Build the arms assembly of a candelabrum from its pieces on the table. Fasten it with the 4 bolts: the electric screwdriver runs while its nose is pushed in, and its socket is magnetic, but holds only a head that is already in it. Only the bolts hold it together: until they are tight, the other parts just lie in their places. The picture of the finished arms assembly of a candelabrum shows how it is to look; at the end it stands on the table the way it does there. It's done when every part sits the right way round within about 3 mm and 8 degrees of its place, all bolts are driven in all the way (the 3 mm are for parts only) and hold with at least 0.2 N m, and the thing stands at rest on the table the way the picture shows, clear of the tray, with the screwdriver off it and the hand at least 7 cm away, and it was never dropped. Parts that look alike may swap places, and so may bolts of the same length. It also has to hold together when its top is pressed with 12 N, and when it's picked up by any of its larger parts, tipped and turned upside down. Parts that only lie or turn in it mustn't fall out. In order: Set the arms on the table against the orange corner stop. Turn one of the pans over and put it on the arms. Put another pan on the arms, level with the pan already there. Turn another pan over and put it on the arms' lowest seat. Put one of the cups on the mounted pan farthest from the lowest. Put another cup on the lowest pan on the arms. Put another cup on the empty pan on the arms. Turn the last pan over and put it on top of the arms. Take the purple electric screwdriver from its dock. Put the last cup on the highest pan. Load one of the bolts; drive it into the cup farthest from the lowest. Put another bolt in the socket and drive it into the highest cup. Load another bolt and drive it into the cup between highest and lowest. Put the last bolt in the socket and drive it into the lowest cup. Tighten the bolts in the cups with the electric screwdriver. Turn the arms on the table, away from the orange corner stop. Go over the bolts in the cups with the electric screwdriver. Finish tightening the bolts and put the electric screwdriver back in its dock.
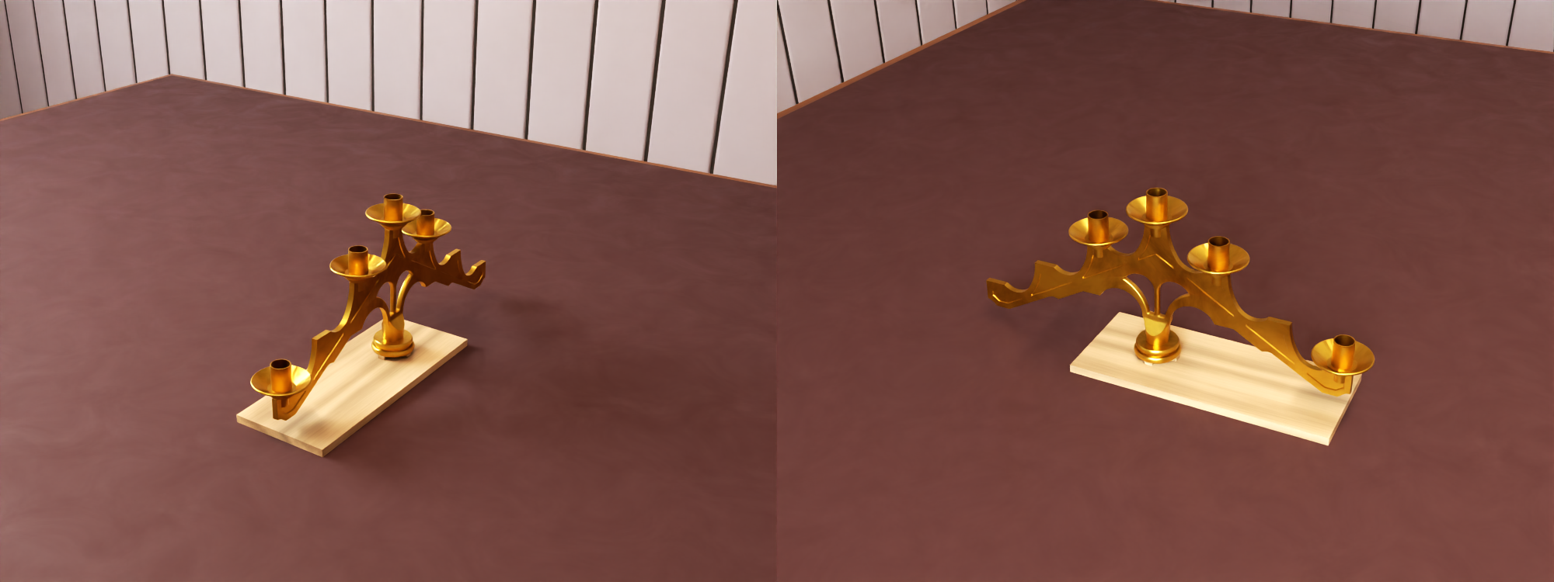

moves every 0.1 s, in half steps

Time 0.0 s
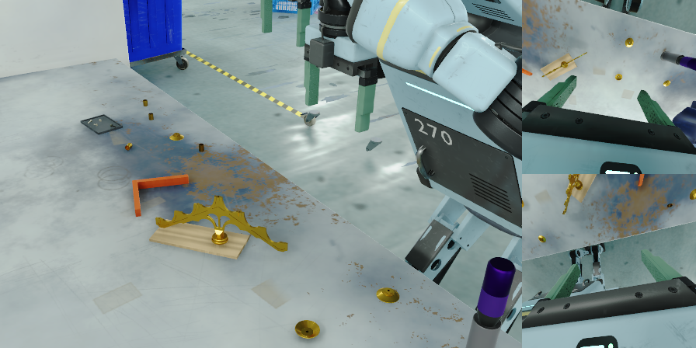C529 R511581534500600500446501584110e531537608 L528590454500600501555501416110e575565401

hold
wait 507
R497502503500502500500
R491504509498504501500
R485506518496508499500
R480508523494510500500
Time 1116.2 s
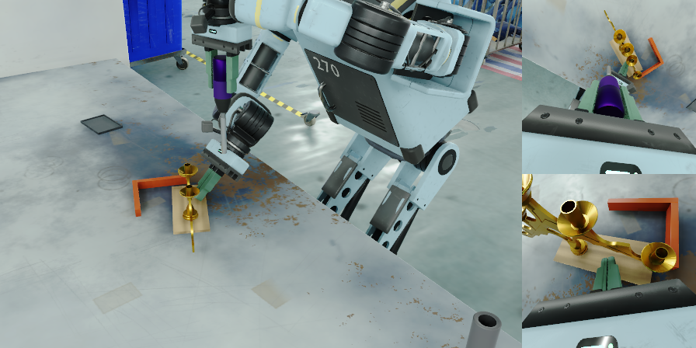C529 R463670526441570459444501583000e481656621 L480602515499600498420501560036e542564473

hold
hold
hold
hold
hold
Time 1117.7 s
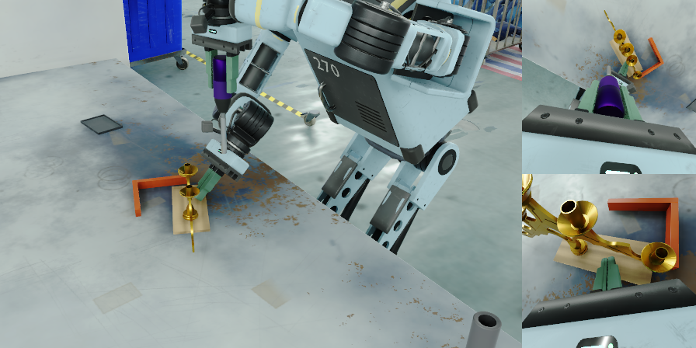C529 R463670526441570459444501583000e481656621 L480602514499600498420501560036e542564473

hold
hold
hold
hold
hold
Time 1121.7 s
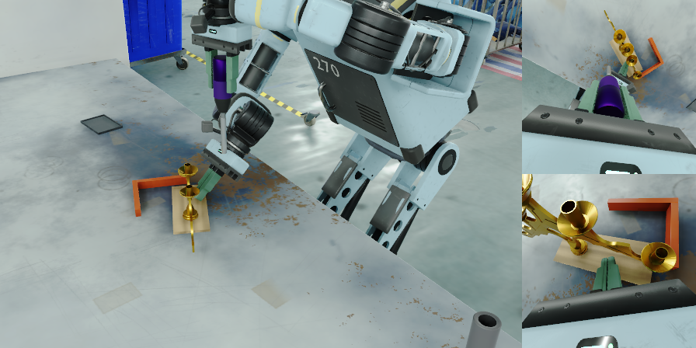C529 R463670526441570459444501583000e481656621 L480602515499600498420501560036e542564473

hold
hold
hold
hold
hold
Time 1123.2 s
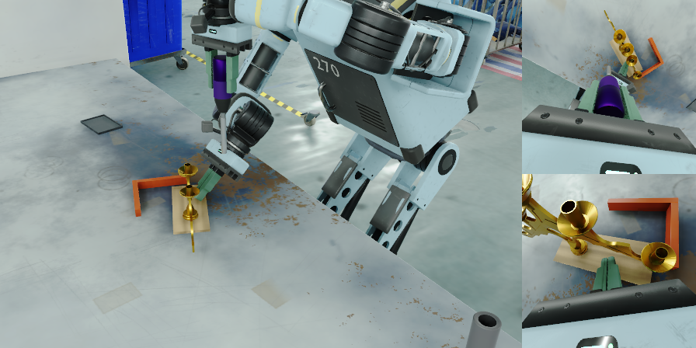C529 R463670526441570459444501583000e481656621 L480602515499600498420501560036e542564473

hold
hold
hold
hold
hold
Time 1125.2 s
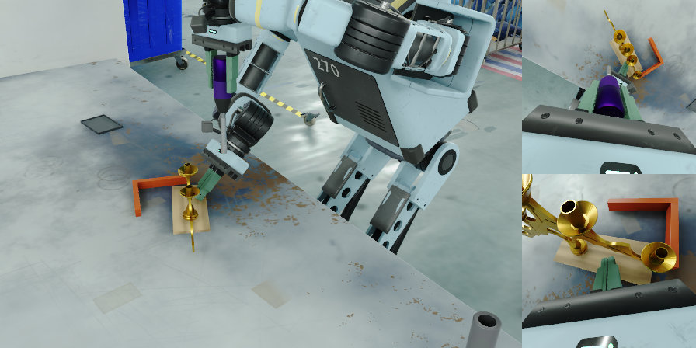C529 R463670526441570459444501583000e481656621 L480602515499600498420501560036e542564473

hold
hold
hold
hold
hold
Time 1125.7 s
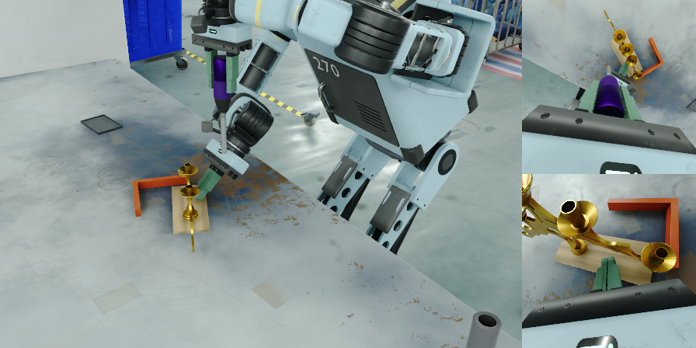C529 R463670526441570459444501583000e481656621 L480602514499600498420501560036e542564473

hold
hold
hold
hold
hold
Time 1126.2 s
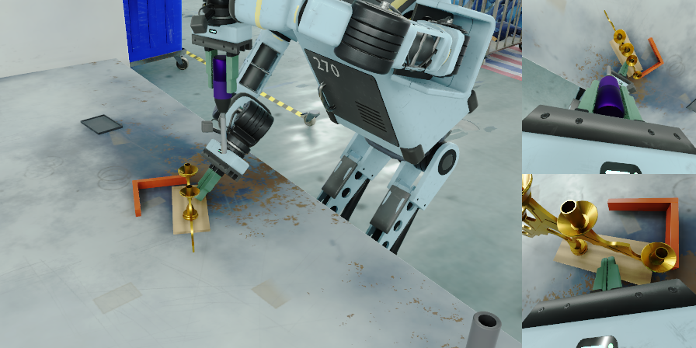C529 R463670526441570459444501583000e481656621 L480602515499600498420501560036e542564473

hold
hold
hold
hold
hold
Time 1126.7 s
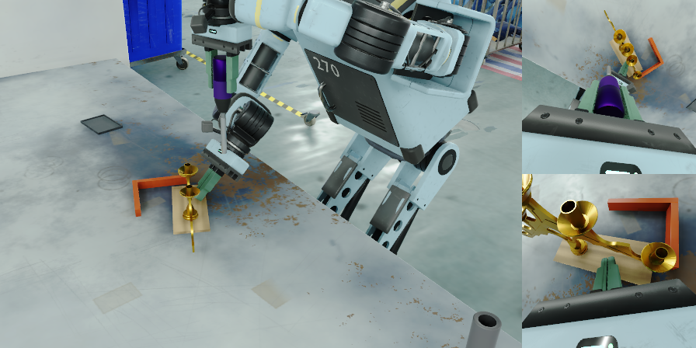C529 R463670526441570459444501583000e481656621 L480602515499600498420501560036e542564473

hold
hold
hold
hold
hold
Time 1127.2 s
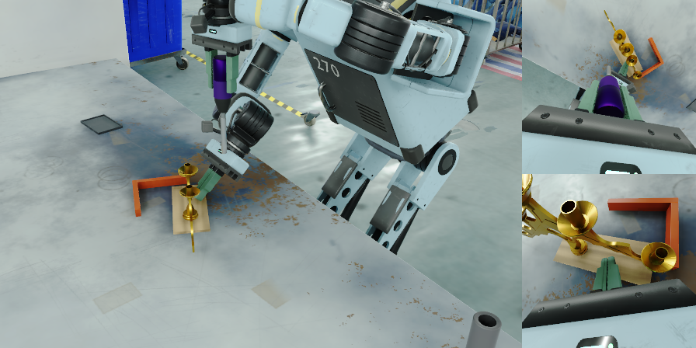C529 R463670526441570459444501583000e481656621 L480602515499600498420501560036e542564473

hold
hold
hold
hold
hold
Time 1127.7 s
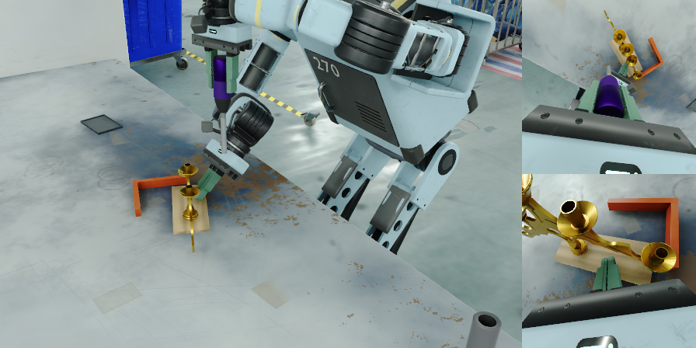C529 R463670526441570459444501583000e481656621 L480602515499600498420501560036e542564473

hold
hold
hold
hold
hold
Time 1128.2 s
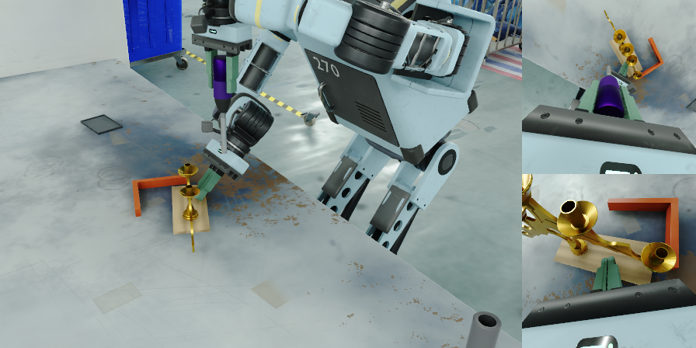C529 R463670526441570459444501583000e481656621 L480602515499600498420501560036e542564473

hold
hold
hold
hold
hold
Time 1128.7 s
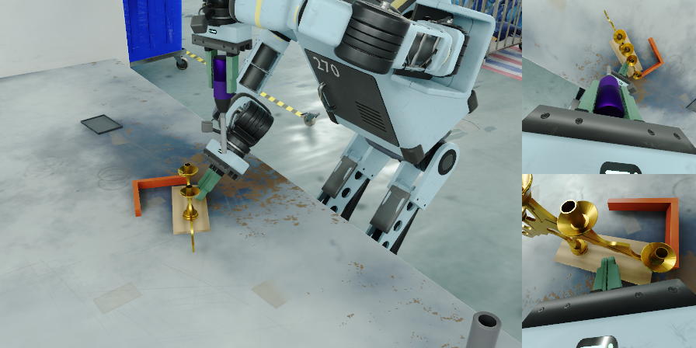C529 R463670526441570459444501583000e481656621 L480602514499600498420501560036e542564473

hold
hold
hold
hold
hold
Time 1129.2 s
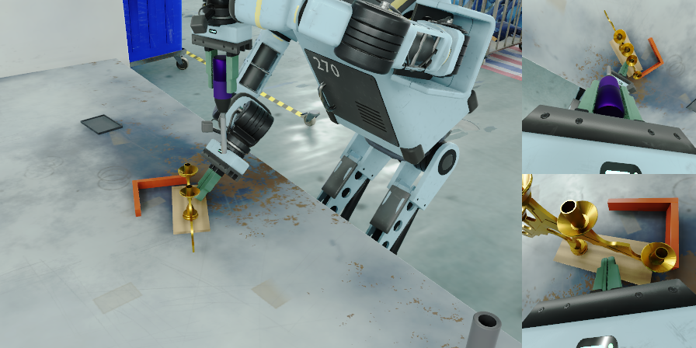C529 R463670526441570459444501583000e481656621 L480602514499600498420501560036e542564473

R501516502e494496502
Re473484503
Re456470502
Re449462500
Re449456498
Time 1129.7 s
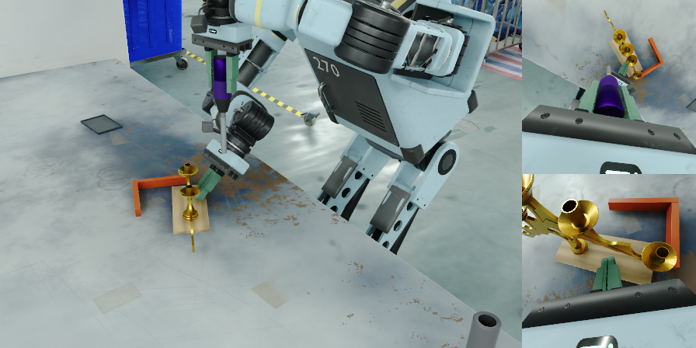C529 R463670526441569459444501583000e473650621 L480602515499600498420501560036e542564473

Re450454496
Re454452494
Re457452491
Re466458492
hold
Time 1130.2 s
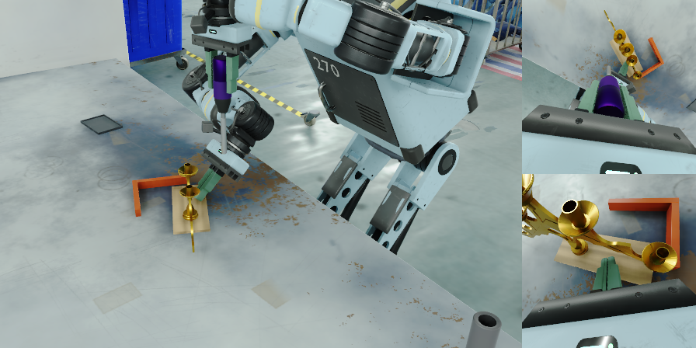C529 R463670526441569459444501583000e461637618 L480602514500600498420501560036e542564473

hold
hold
hold
hold
L498498501
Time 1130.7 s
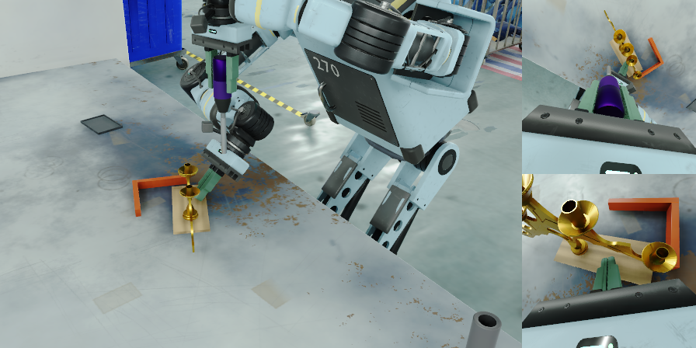C529 R463670526441569459444501583000e461637618 L480602514499600498420501560036e542564473

L497490503500496500500
L492480507500490500500
L480464517500480500500
L470452529500468500500e480454540
L461456542500456500500e476440554
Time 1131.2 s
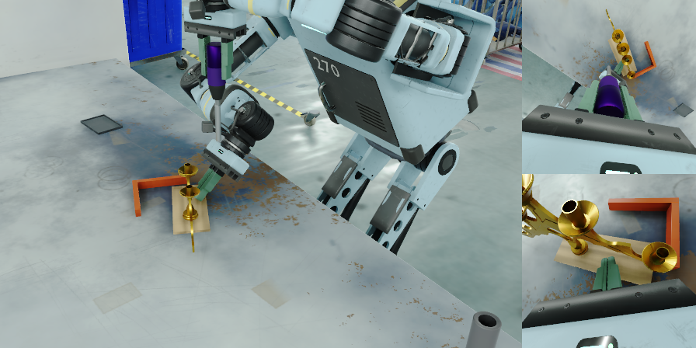C529 R463670526441569459444501583000e461637618 L476595518500600499412501547036e539558478

L456466552500446500500
L456492557500444500500
L455520555500444500500e461496553
L458548550501448502500
L462568544501452502500
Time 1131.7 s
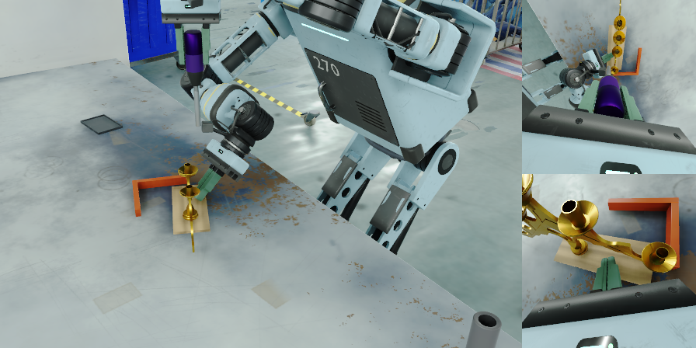C529 R463670526441570459444501583000e461636618 L465594531501600499400501501036e528553493

L466580537500458500500e468530530
L466580532500464500500
L472578528500470500500
L478572524500476500500
L487552517501484502500
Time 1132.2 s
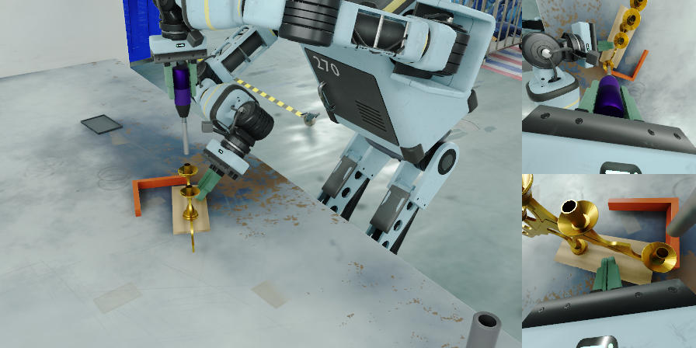C529 R463670526441570459444501583000e461636618 L457616541502600499406501467036e520563500

L493530511501490502500
L497514505
hold
hold
hold
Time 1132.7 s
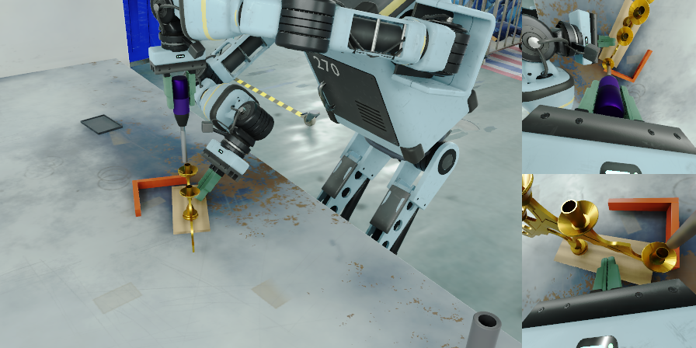C529 R463670526441570459444501583000e461636618 L456622543501600499408501460036e519566501

hold
hold
hold
hold
hold
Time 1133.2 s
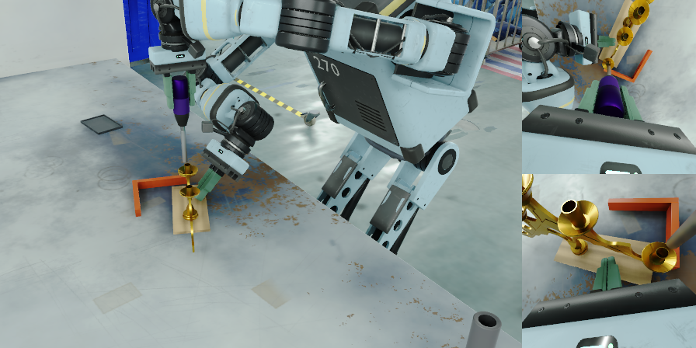C529 R463670526441570459444501583000e461636618 L456622543501600499408501461036e519566501

hold
hold
hold
hold
hold
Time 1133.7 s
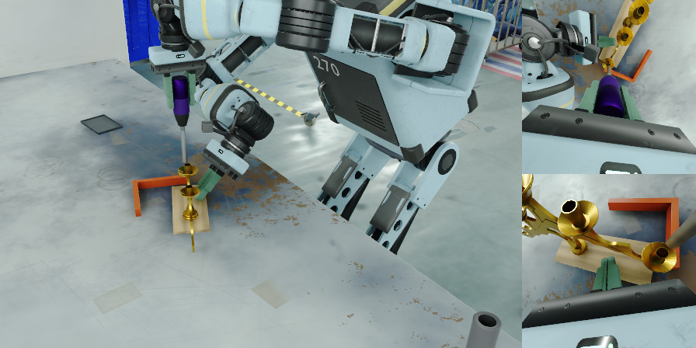C529 R463670526441570459444501583000e461636618 L456622543501600499408501461036e519566500

hold
hold
hold
hold
hold
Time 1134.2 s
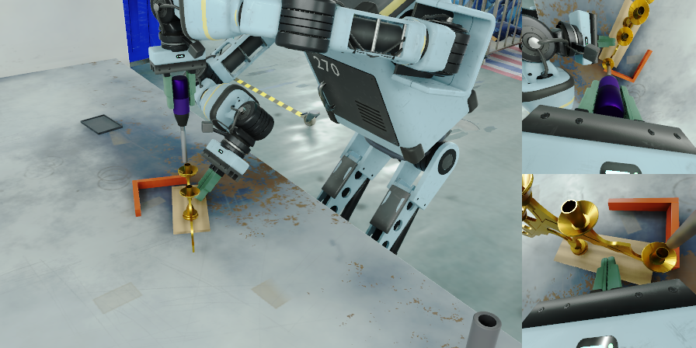C529 R463670526441570459444501583000e461636618 L456622543501600499408501461036e519566500

hold
hold
hold
hold
hold
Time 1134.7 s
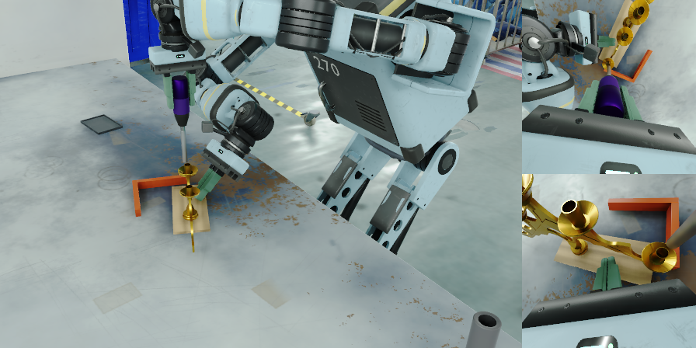C529 R463670526441570459444501583000e461636618 L456622543501600499408501461036e519566500

hold
hold
hold
hold
hold
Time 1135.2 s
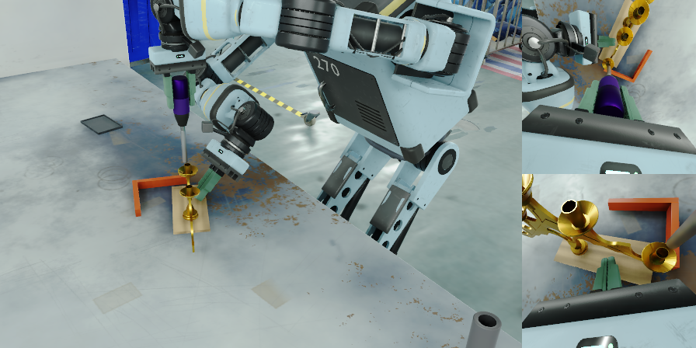C529 R463670526441569459444501583000e461636618 L456622543501600499408501461036e519566501

hold
hold
hold
hold
hold
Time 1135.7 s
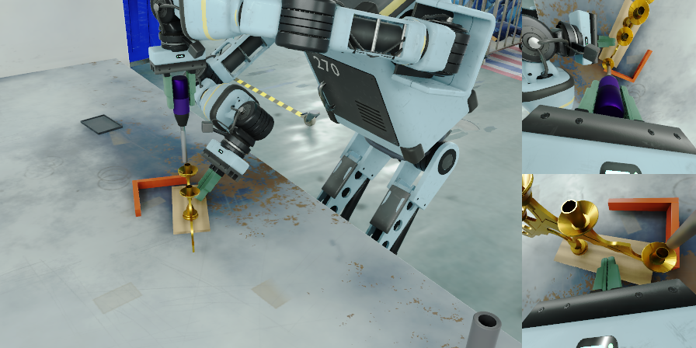C529 R463670526441570459444501583000e461636618 L456622543501600499408501461036e519566501

hold
hold
hold
hold
hold
